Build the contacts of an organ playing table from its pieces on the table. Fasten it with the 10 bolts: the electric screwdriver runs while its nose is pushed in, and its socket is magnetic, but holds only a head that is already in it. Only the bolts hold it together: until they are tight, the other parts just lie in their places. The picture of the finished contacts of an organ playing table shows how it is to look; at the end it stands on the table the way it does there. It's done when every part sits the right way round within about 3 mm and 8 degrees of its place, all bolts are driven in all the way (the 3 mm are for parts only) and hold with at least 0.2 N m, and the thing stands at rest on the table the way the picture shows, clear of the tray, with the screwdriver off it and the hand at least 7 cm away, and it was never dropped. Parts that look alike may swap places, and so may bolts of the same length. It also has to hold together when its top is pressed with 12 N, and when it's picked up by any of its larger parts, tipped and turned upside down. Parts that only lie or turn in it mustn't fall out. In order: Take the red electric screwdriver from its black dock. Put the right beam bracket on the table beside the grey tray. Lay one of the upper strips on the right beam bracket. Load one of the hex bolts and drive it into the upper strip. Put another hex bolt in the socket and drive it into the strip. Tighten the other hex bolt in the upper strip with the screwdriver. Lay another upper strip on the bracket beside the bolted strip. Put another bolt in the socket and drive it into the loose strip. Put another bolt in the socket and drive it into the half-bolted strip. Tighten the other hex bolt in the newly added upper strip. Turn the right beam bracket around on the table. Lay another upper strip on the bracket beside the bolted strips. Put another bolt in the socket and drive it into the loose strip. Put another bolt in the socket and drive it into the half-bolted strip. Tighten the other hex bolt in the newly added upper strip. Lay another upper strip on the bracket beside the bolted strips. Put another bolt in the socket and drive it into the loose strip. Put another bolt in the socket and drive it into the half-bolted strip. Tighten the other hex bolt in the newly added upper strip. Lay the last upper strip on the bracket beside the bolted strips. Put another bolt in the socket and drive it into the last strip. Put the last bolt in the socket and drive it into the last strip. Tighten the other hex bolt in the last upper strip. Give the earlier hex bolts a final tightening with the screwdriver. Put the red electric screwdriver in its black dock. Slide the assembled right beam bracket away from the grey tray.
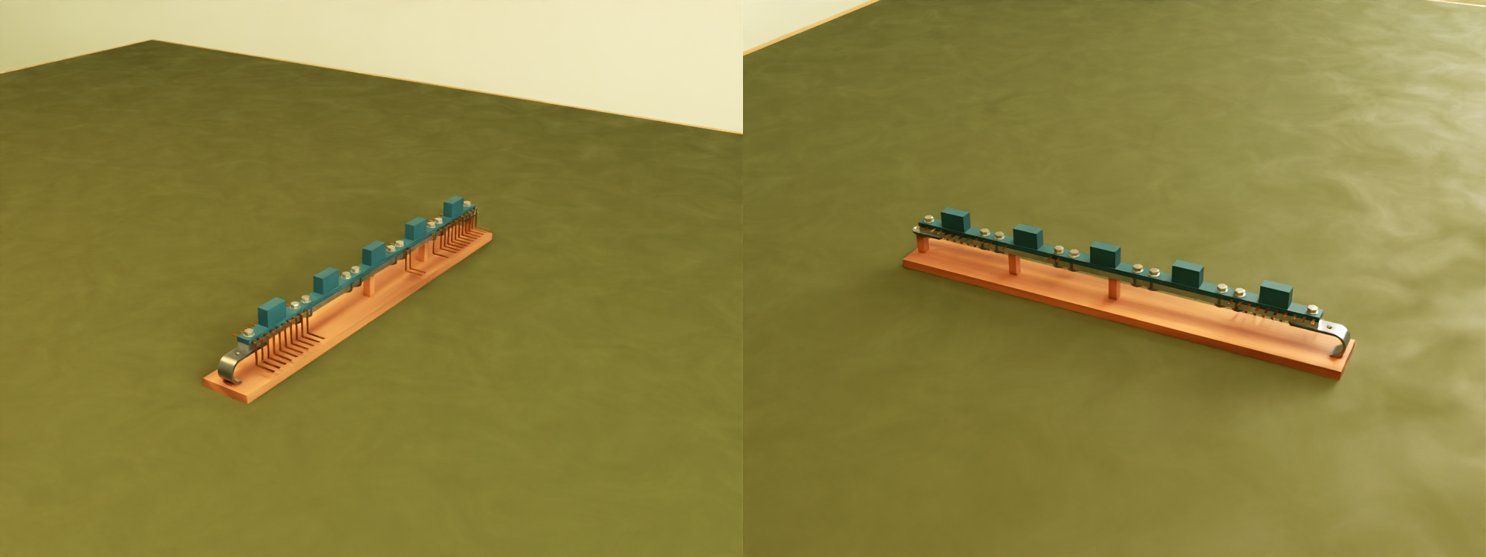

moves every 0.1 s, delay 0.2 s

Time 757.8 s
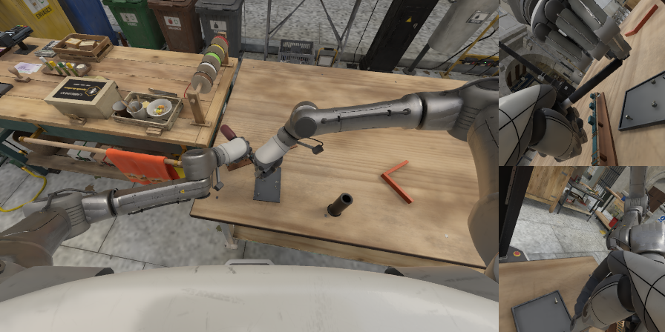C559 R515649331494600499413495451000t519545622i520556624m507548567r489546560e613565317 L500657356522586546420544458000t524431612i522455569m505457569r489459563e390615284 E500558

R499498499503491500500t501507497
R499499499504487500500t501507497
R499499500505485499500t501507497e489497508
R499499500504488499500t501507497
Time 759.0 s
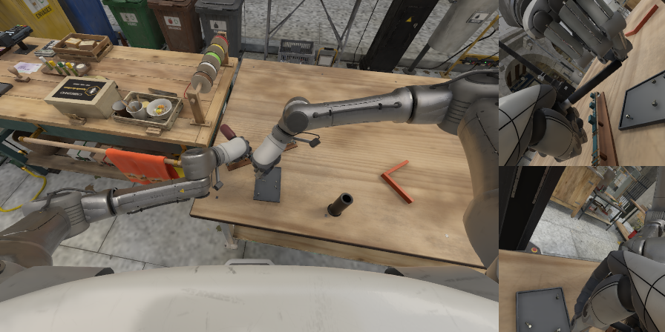C559 R514648332495600505425500434000t519545623i519556624m507548567r489546560e608564320 L500657357523586546420544458000t524431612i522455568m505457569r489459564e390615284 E500558

R497497502t501506497 Li499500499r500499498
Rt500505498i501495497
R498499502t500503499i501494496m500500502r500500501 Lm501496499
Rt500503499r500500502 L502498497r501499498
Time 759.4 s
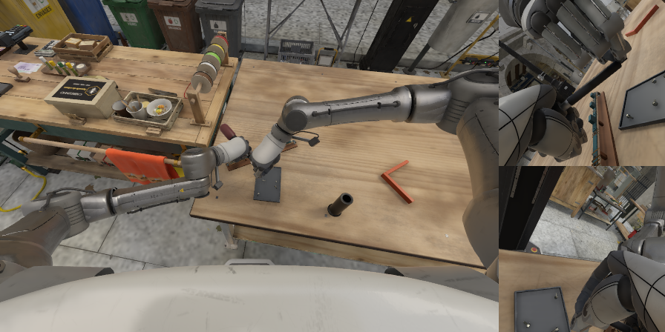C559 R514648332496600505425500434000t519547621i519557625m507548567r489546560e608564320 L500657357523586546420544458000t524431612i522455568m505457569r489459564e390614284 E500558

Rt500503499i501495498m500500503
R501500498t500503499r500499502
R503501496t500503499 Li500501499
R504502494t500503499
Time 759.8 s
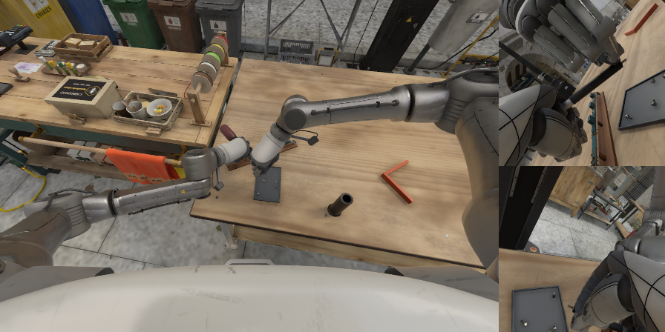C559 R513648333495600505425500434000t519547621i520556623m507548569r489546562e607564321 L500657356522586547420543458000t524431612i522455569m506457569r490459563e390615284 E500558

R505502493t500503499m500500501
R505501492t500503499
R505501493t500504498i501495497
R505501494t500505498i501494497m500500499r500500499
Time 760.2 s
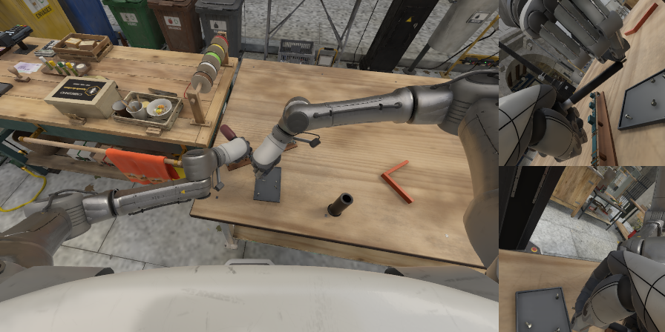C559 R515648331495600505425500434000t519547622i520556624m507548570r489545563e609564320 L500657356522585547420543458000t524431612i522455569m506457569r490460563e391615284 E500558

R504501494t500505498m500500498r500501499 Lr499498498
R503499495t500505498i501494497r500501498 Lm499496498
R503495496t500505498m500500498
R501490497499500500500t500505498
